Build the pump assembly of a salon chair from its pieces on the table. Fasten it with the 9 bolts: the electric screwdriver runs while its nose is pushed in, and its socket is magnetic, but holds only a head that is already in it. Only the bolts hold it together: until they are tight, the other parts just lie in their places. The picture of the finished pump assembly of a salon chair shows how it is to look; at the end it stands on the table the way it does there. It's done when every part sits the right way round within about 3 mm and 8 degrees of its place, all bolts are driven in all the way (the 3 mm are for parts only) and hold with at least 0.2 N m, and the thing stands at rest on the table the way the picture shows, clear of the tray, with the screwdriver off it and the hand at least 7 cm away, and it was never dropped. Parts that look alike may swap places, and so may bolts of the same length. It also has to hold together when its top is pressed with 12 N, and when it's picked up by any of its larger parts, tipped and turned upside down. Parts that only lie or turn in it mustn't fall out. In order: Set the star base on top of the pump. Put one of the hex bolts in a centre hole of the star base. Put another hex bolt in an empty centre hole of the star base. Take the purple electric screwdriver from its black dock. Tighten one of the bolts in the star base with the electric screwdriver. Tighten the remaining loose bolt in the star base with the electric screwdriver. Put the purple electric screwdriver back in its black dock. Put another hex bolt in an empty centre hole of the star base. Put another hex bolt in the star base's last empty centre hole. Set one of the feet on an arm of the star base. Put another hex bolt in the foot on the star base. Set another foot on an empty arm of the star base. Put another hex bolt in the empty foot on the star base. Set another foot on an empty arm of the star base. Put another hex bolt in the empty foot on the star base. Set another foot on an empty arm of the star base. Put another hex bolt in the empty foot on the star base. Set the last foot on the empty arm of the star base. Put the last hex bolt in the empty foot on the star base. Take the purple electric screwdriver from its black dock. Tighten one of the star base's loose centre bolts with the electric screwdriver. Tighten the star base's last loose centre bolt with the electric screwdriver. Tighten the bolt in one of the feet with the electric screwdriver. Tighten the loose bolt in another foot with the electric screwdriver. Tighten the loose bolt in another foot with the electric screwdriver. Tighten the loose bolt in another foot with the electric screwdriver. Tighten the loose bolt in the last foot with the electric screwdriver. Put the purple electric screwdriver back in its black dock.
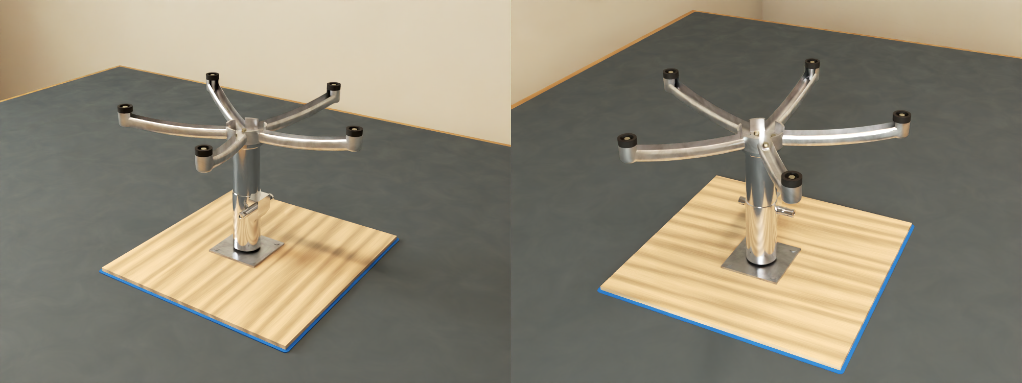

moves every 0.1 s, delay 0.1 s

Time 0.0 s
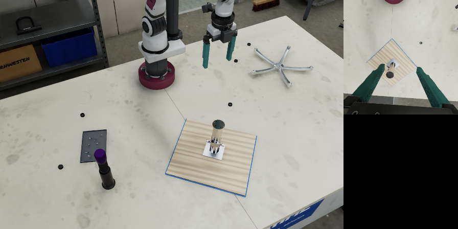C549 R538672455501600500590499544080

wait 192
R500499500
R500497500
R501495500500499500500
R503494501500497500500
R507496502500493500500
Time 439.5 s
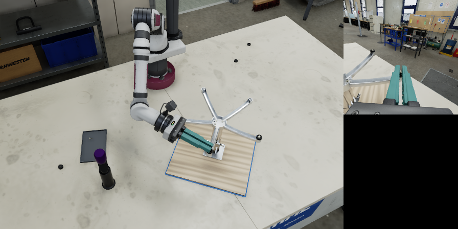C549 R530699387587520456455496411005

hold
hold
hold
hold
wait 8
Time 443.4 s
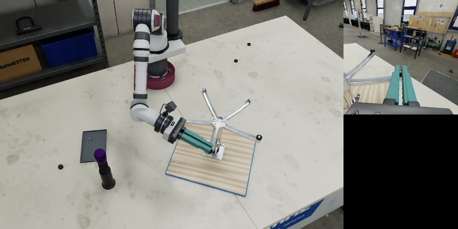C549 R530700387587520456455496411005

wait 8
R499502500
R499501500
R500501500500500501514
R500501500500500500505
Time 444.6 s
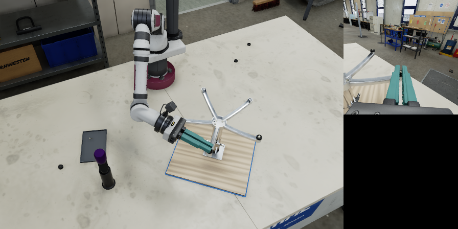C549 R530700387587520456456496410005

hold
hold
hold
hold
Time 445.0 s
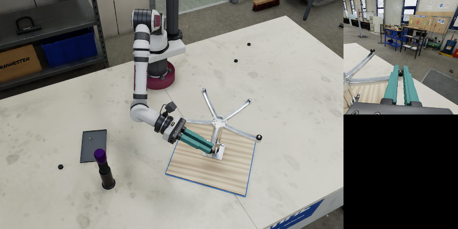C549 R530700387588520456456496410010

hold
hold
hold
hold
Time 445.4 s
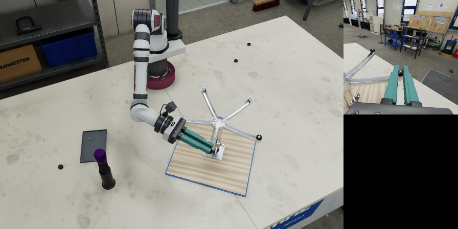C549 R530700387587520456456496410010

hold
R499499500
R499498500
R498496501
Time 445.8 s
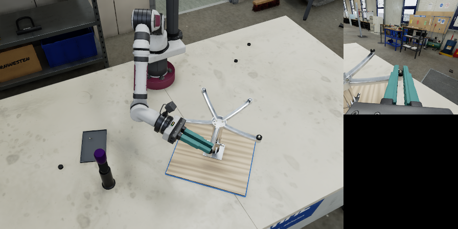C549 R530700387587520456456496410010

R497494501500500500504
R497493502
R497493502
R497495502
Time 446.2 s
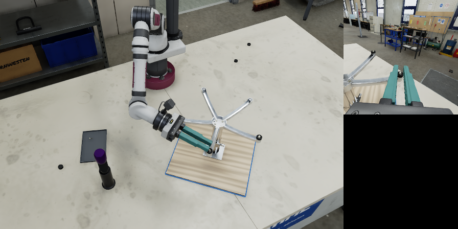C549 R529697388587520456456496410014

R498497501
hold
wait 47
R499499500
R500496501
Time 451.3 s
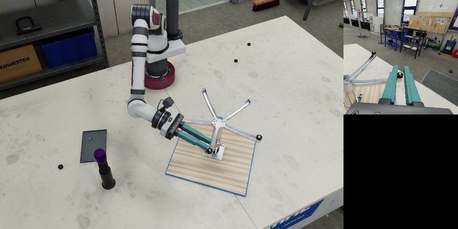C549 R528696388587520456456496410014

R502493505500499501500
R505491512499498502500
R508490522499495504500
R512490532499493505500
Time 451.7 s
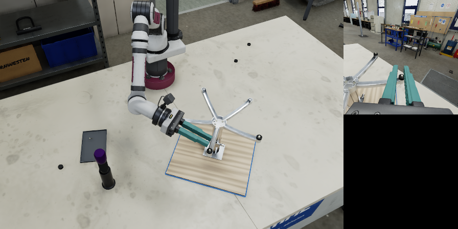C549 R529694391588521457457495410014

R515493541499491506500
R516497546499489507518
R516501549498488508500
R516504549498487508500
